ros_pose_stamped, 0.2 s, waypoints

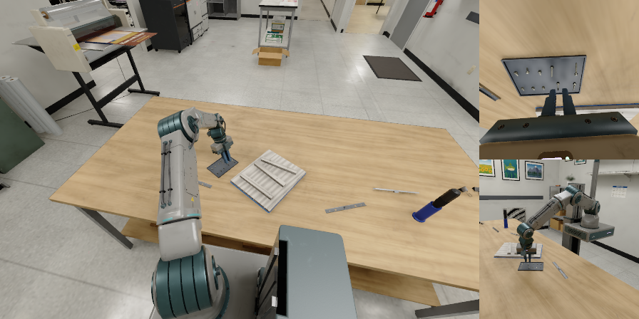R 123 -606 38, -29 18 -94, -51 -86 0, 12. Base. Head -80 47. Camera -62 71 786, 12 -67 -73, -98 -17 0
pose: {position: {x: 0.1227, y: -0.6058, z: 0.0385}, orientation: {x: -0.950, y: 0.261, z: 0.166, w: 0.048}}
gripper: {position: 0.0120}
base: {forward: 0.0000, left: 0.0000, turn_left: 0.000}
head: {pan: -1.395, tilt: 0.816}

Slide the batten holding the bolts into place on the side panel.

pose: {position: {x: 0.0996, y: -0.6081, z: 0.0536}, orientation: {x: -0.954, y: 0.255, z: 0.151, w: 0.047}}
base: {forward: -0.0001, left: -0.0001, turn_left: 0.000}
